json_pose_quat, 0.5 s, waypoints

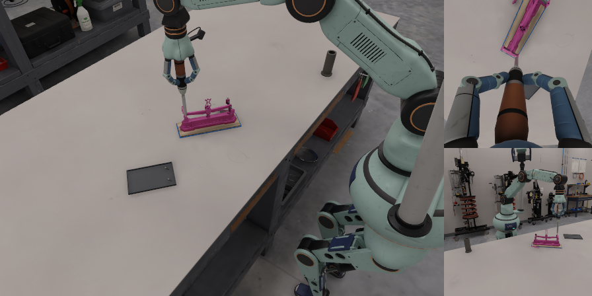R 603 172 239, 0 0 -100, -79 62 0, 22, tips 0 -25 144, 15 7 142, -15 7 142. Base. Camera -11 782 836, 41 -55 -73, -80 -60 -1
{"arm": {"position": [0.603, 0.172, 0.239], "rotation": [0.002, 0.436, -0.900, 0.002], "gripper": 0.022, "thumb": [0.000, -0.025, 0.144], "index": [0.015, 0.007, 0.142], "middle": [-0.015, 0.007, 0.142]}, "base": [0.000, 0.000, 0.000]}

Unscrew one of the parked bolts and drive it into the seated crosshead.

{"arm": {"position": [0.602, 0.173, 0.235], "gripper": 0.007, "thumb": [-0.001, 0.003, 0.129], "index": [-0.003, -0.007, 0.129], "middle": [0.006, -0.014, 0.123]}}
